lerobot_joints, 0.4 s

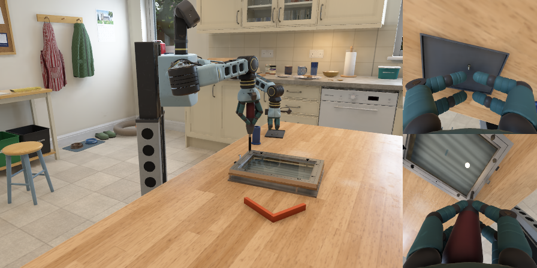R joints 126 88 -117 137 -86 92 40, 349 -301 189, 9 1 -100, -98 -15 -9, 6, tips 19 -10 129, 19 12 128, -19 9 128, -19 -11 129. L joints 85 28 -105 77 90 -72 134, 532 137 22, -1 0 -100, -10 -100 0, 8, tips 19 12 109, 19 -12 109, -19 -12 109, -19 12 109. Torso joints 638. Base. Camera 198 -1501 485, -4 96 -28, 100 3 -1
{"right_j1.pos": 126.4, "right_j2.pos": 88.1, "right_j3.pos": -117.1, "right_j4.pos": 136.7, "right_j5.pos": -86.0, "right_j6.pos": 91.7, "right_j7.pos": 39.9, "right_grip.pos": 5, "right_thumb_x.pos": 19.1, "right_thumb_y.pos": -10.4, "right_thumb_z.pos": 129.1, "right_index_x.pos": 18.6, "right_index_y.pos": 11.7, "right_index_z.pos": 128.3, "right_middle_x.pos": -18.6, "right_middle_y.pos": 9.4, "right_middle_z.pos": 128.3, "right_ring_x.pos": -18.6, "right_ring_y.pos": -10.8, "right_ring_z.pos": 129.0, "left_j1.pos": 85.2, "left_j2.pos": 27.9, "left_j3.pos": -105.3, "left_j4.pos": 77.2, "left_j5.pos": 89.9, "left_j6.pos": -72.1, "left_j7.pos": 134.0, "left_grip.pos": 7, "left_thumb_x.pos": 18.6, "left_thumb_y.pos": 12.2, "left_thumb_z.pos": 109.4, "left_index_x.pos": 18.6, "left_index_y.pos": -12.3, "left_index_z.pos": 109.1, "left_middle_x.pos": -18.6, "left_middle_y.pos": -12.1, "left_middle_z.pos": 109.3, "left_ring_x.pos": -18.6, "left_ring_y.pos": 11.8, "left_ring_z.pos": 109.2, "t1.pos": 638.2, "forward.pos": 0.0, "left.pos": 0.0, "turn_left.pos": 0.0}

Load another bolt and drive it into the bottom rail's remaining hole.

{"right_j1.pos": 126.4, "right_j2.pos": 87.9, "right_j3.pos": -116.9, "right_j4.pos": 136.4, "right_j5.pos": -85.8, "right_j6.pos": 92.4, "right_j7.pos": 39.8, "right_grip.pos": 0, "right_thumb_x.pos": 17.5, "right_thumb_y.pos": -2.4, "right_thumb_z.pos": 125.8, "right_index_x.pos": 20.6, "right_index_y.pos": -7.4, "right_index_z.pos": 118.3, "right_middle_x.pos": -16.6, "right_middle_y.pos": -3.4, "right_middle_z.pos": 122.3, "right_ring_x.pos": -16.6, "right_ring_y.pos": 11.0, "right_ring_z.pos": 115.3, "left_j1.pos": 85.2, "left_j2.pos": 28.1, "left_j3.pos": -105.3, "left_j4.pos": 77.5, "left_j5.pos": 89.8, "left_j6.pos": -72.1, "left_j7.pos": 134.2, "left_grip.pos": 7, "left_thumb_x.pos": 18.6, "left_thumb_y.pos": 12.3, "left_thumb_z.pos": 109.5, "left_index_x.pos": 18.6, "left_index_y.pos": -12.1, "left_index_z.pos": 109.6, "left_middle_x.pos": -18.6, "left_middle_y.pos": -12.4, "left_middle_z.pos": 109.5, "left_ring_x.pos": -18.6, "left_ring_y.pos": 11.1, "left_ring_z.pos": 108.6, "t1.pos": 638.3, "forward.pos": 0.0, "left.pos": 0.0, "turn_left.pos": 0.0}
